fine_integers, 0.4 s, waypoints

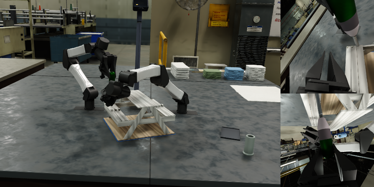R 231 -130 258, 71 57 -42, -63 77 -1, 35. L 316 -163 190, -53 -77 -35, -34 57 -75, 14. Camera 1751 82 589, -96 -3 -27, -4 100 3
23055,-13015,25787,-6883,19106,4235,3531,31613,-16332,19021,525,-21474,12072,1432

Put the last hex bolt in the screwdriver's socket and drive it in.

23148,-12957,25680,-6883,19106,4235,2542,31685,-16242,19130,551,-21511,12057,1432
